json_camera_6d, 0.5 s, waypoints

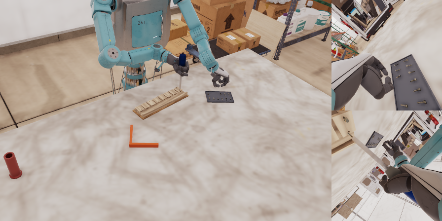R 99 -189 1623, 27 66 -70, 96 -12 26, 0, tips 37 64 103, 19 34 73, 6 33 72. L 300 -130 1777, -6 77 64, -92 20 -34, 0, tips 18 -36 106, 19 -58 108, 6 -44 74. Base. Camera 1060, 6 -77 -64
{"right": {"position": [0.099, -0.189, 1.623], "rotation": [-0.090, 0.742, 0.664, 0.959, -0.116, 0.259], "gripper": 0.000, "thumb": [0.037, 0.064, 0.103], "index": [0.019, 0.034, 0.073], "middle": [0.006, 0.033, 0.072]}, "left": {"position": [0.300, -0.130, 1.777], "rotation": [0.387, 0.608, -0.693, -0.920, 0.202, -0.337], "gripper": 0.000, "thumb": [0.018, -0.036, 0.106], "index": [0.019, -0.058, 0.108], "middle": [0.006, -0.044, 0.074]}, "base": [0.000, 0.000, 0.000]}

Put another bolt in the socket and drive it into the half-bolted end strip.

{"right": {"position": [0.100, -0.188, 1.624], "rotation": [-0.091, 0.738, 0.669, 0.959, -0.116, 0.258], "gripper": 0.000, "thumb": [0.035, 0.066, 0.102], "index": [0.022, 0.047, 0.055], "middle": [0.006, 0.044, 0.056]}, "left": {"position": [0.299, -0.130, 1.777], "rotation": [0.387, 0.608, -0.693, -0.920, 0.202, -0.337], "gripper": 0.000, "thumb": [0.018, -0.036, 0.106], "index": [0.019, -0.058, 0.108], "middle": [0.006, -0.044, 0.074]}, "base": [0.000, 0.000, 0.000]}
